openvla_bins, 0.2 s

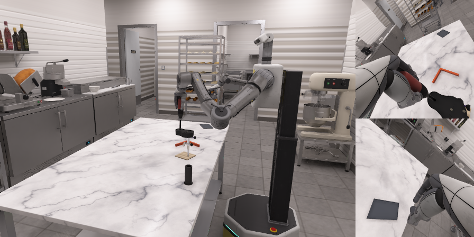R 334 -188 2361, 0 97 25, -97 -6 22, 3, tips 17 37 122, 18 65 124, 7 47 79, -11 44 72. L 23 -72 1635, -2 96 27, 23 27 -94, 29, tips 15 -29 134, 24 -73 135, 7 -75 135, -11 -68 131. Base. Camera 1424, 0 -97 -24

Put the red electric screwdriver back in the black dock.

128 128 128 128 128 128 7 128 128 128 128 128 128 128 128 128 128 128 128 128 126 127 128 128 128 34 128 128 128 128 128 128 128 128 128 128 128 128 128 128 128
